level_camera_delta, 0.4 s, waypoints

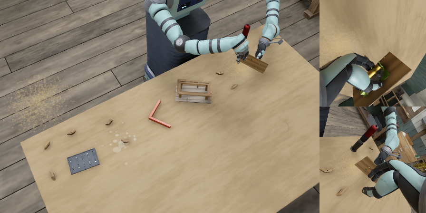R 430 1258 1052, 0 99 -13, 70 9 71, 26, tips 13 20 105, 20 59 106, 5 59 105. L 532 1322 1092, -52 -16 -84, 13 -99 10, 29, tips 13 -21 104, 20 -62 105, 6 -62 104. Base. Camera 1492, 0 86 52, 100 0 0

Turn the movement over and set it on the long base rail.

R500500500500500500501t500500500i500500500m500500500 L479504493496521483485t504472489i498515496m499516494 B500500500
